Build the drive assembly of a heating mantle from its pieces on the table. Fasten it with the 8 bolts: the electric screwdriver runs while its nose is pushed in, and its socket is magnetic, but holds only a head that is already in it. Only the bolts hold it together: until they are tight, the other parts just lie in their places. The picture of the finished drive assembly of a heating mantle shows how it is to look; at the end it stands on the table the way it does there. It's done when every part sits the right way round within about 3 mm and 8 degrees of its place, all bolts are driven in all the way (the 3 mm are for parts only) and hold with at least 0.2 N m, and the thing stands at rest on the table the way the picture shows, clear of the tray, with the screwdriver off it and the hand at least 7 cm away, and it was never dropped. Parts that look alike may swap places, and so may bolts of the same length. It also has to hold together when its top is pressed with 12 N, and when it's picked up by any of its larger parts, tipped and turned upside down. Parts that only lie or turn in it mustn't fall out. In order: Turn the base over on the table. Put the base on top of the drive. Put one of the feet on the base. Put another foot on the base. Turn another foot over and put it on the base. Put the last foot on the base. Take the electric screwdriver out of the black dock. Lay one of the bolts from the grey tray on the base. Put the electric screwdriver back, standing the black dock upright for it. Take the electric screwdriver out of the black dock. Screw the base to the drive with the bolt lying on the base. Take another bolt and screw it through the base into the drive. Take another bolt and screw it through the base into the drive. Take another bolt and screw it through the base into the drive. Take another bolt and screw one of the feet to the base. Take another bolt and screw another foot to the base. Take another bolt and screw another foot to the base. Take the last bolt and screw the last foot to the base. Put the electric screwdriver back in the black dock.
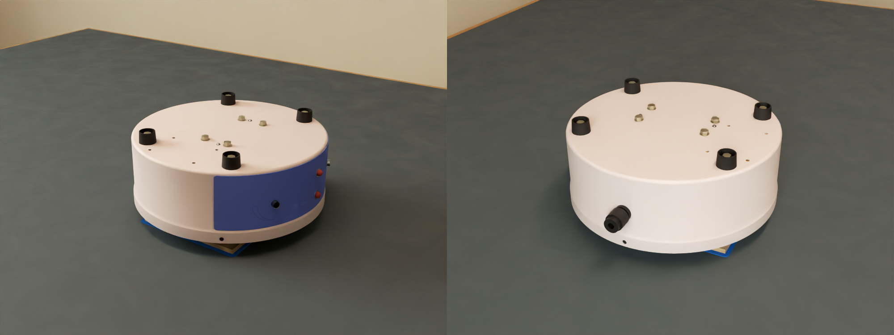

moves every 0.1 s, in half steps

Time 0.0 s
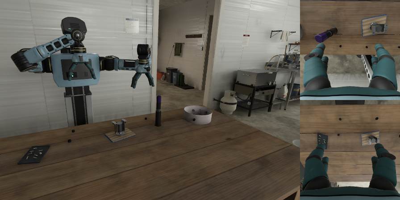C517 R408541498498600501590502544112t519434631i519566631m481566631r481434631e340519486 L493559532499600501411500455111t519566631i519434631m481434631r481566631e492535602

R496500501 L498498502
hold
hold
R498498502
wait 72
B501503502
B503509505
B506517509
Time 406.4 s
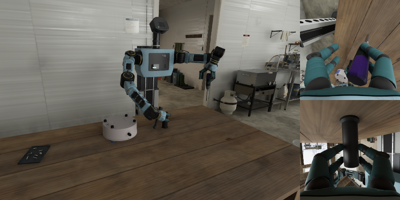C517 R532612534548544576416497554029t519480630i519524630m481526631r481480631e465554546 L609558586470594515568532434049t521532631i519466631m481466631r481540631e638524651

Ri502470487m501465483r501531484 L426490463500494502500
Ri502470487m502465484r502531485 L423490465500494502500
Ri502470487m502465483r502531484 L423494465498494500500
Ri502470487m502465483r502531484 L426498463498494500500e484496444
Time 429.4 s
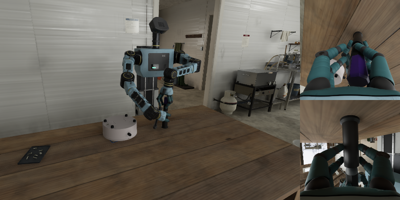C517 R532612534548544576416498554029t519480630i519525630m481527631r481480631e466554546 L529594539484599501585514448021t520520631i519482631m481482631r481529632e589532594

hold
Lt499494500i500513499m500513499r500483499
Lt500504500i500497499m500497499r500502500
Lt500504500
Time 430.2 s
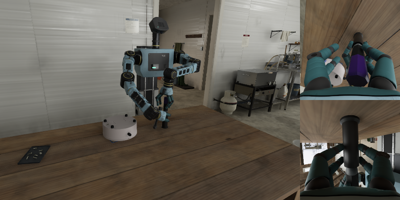C517 R532612534548544576416498554029t519480630i519525630m481527631r481480631e466554546 L529595540484599502584515448051t519534631i519467631m481467631r481532631e588532594

Lr500505501
Lr500505501
L501500504
hold
hold
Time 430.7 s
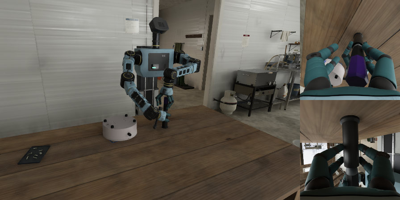C517 R532612534548544576416498554029t519480630i519525630m481527631r481480631e466554546 L529595540484599503585515449053t519535631i519465631m481465631r481538631e588532594

Lr500499500
Lt500502500i500498500m500498500r500501500
L502500500498500498500t500503500i500497500m500497500
L504500501499500494500t500502500i500498500m500498500
L504500499498500491500t500505500i500495500m500495500r500504499
L503500496496498489500t500501500i500498500m500498500r500500499
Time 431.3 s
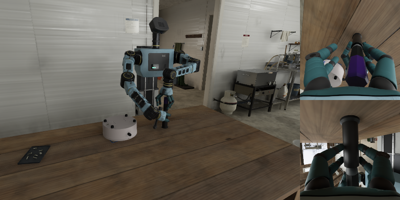C517 R532612534548544576416498554029t519480630i519525630m481527631r481480631e466554546 L529595540488599502585511449061t519539631i519462631m481462631r481540631e587532594

L503500496496498489500t500506500i500493500m500493500r500505500
L505500497496500487500t500501500i500498500m500498500r500500501
L506500499496500489500t500507500i500492500m500492500r500507500
L506502499496500489500t500501500i500499500m500499500r500501500
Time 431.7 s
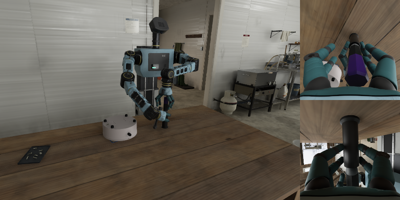C517 R532612534548544576416498554029t519480630i519525630m481526631r481480631e466554546 L530595539495600499586504449071t519544631i519457631m481457631r481543631e585530593

L506502501498498491500t500508500i500492500m500492500r500508500
Lr500506500
hold
L502498502
hold
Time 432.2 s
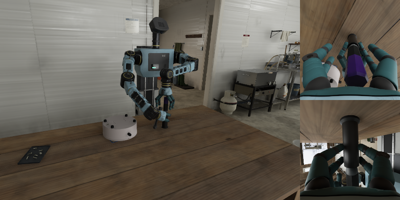C517 R532612534548544576416498554029t519480630i519525630m481527631r481480631e466554546 L530596539498600499586501450083t519550631i519450631m481450631r481550631e584530593

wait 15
Rr500530485
hold
hold
hold
hold
hold
hold
hold
hold
hold
hold
hold
hold
hold
hold
Ri501469487
Ri501469487
Ri501469487
Ri501469487
Ri501469487m501464482
Ri501469487m501464482
Rt500516494i501475491m501470487r501525489
Rt500506498i500490498m500488497r500510497
Rt500499500i500501500m500501500r500499500
R499500504t500497500i500503500m500503500r500497500
Rt500495500i500504500m500504500r500495500
Rt500489501i500508500m500508500r500488500
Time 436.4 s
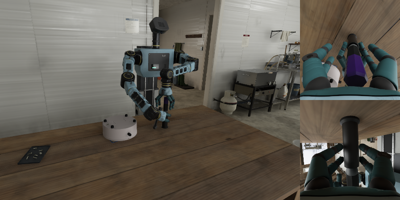C517 R532613534548544576416497554037t519476630i519529631m481531631r481476631e466554546 L531596539498600499586501450083t519550631i519450631m481450631r481550631e584530593

Rt500490501
Ri500503500m500502500r500493500
Rm500498500
hold
Rt500495500i500504500m500503500r500494500
Rt500492500i500508500m500507500r500491500
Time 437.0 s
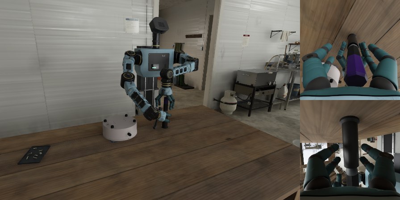C517 R532613534548544576416497554052t519466631i519534631m481534631r481467631e466554546 L531596539498600499586501450083t519550631i519450631m481450631r481550631e584530593

hold
hold
Ri500502500r500498500
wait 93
R500496502
